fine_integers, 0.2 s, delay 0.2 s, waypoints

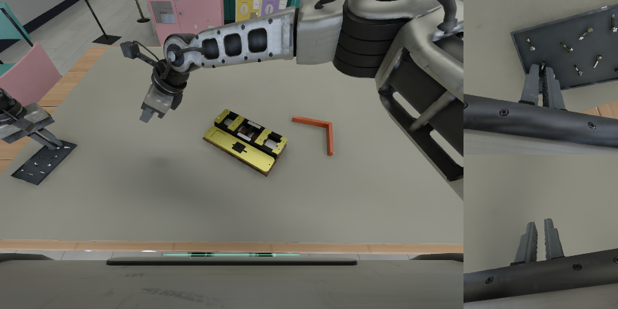R 440 226 132, 0 67 -74, 100 0 0, 12. L 433 571 15, 1 0 -100, -73 69 0, 8. Base. Head 0 57. Camera 110 0 446, 55 0 -84, 0 -100 0
44011,22615,13211,-17929,-17885,-6872,1203,43272,57095,1504,-12399,28815,-45,757,0,0,0,-2,9940

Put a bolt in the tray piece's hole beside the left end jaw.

44011,22550,13184,-17830,-17944,-6941,1203,43257,57118,1377,-12394,28815,-40,0,-8,-7,0,-1,9936
